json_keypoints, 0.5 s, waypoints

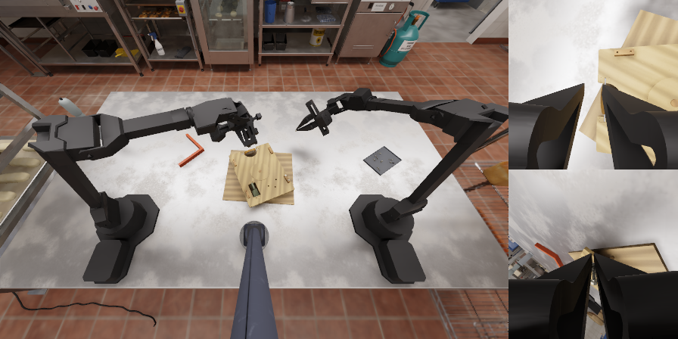R 428 -190 862, -4 74 -67, -57 -57 -59, 2. L 347 5 929, 40 -30 -87, -89 -34 -29, 15. Head 0 60. Camera -93 0 1412, 50 0 -87, 0 -100 0
{"right": {"points": [432.8, -279.0, 942.8, 434.4, -184.1, 868.5, 421.9, -196.5, 855.7]}, "left": {"points": [299.4, 41.2, 1032.9, 331.7, -1.1, 923.9, 363.0, 10.7, 934.2]}, "head": [0.001, 1.046]}

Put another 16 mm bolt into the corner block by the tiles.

{"right": {"points": [406.3, -166.9, 943.4, 394.1, -58.6, 892.3, 377.6, -66.2, 884.0]}, "left": {"points": [299.6, 41.2, 1031.9, 332.1, -1.0, 923.0, 362.9, 10.7, 933.1]}}
